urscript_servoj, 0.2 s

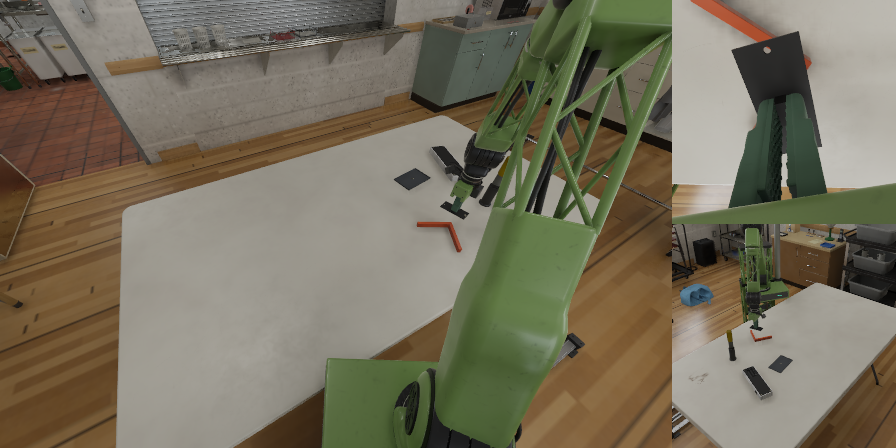R joints 19 34 122 1 24 -66, 680 -207 104, 0 1 -100, 73 -68 0, 7. Torso joints 587. Base. Head 2 48. Camera 19 197 747, 67 2 -74, 3 -100 0
servoj([0.3231, 0.6001, 2.1324, 0.0103, 0.4161, -1.1606])
rq_move(239)
set_torso([0.587])
set_base([0.000, 0.000, 0.0000])
set_head([0.0336, 0.8360])

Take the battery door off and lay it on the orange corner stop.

servoj([0.3260, 0.6565, 2.1474, 0.0187, 0.3418, -1.1739])
rq_move(255)
